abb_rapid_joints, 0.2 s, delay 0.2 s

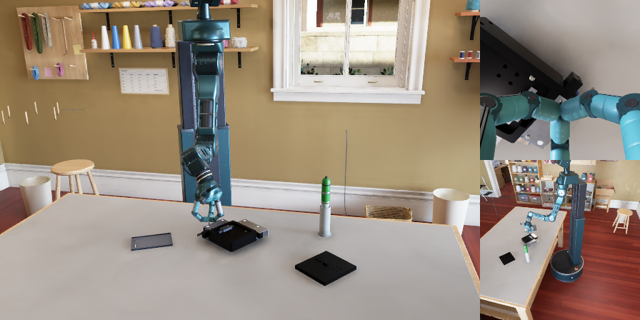R joints 22 15 90 33 -83 124, 492 -104 842, 0 -1 -100, -80 -60 1, 1, tips 0 -9 135, 8 5 135, -7 4 136. Torso joints 726. Base. Camera 1959 -369 1548, -92 24 -30, 26 96 -3
MoveAbsJ [21.9,14.8,90.2,32.9,-82.7,123.7], vmax, fine, tool0;
g_MoveTo 0.8;
Set_thumb [0.0,-8.8,135.3];
Set_index [7.8,4.5,135.3];
Set_middle [-7.1,4.1,135.6];
Set_torso [726.1];
Set_base [0.0,0.0,0.0];

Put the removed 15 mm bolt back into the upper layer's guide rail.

MoveAbsJ [17.4,15.4,85.6,34.1,-80.0,120.9], vmax, fine, tool0;
g_MoveTo 0.0;
Set_thumb [0.0,-8.7,134.4];
Set_index [6.9,4.6,135.1];
Set_middle [-6.9,3.7,135.0];
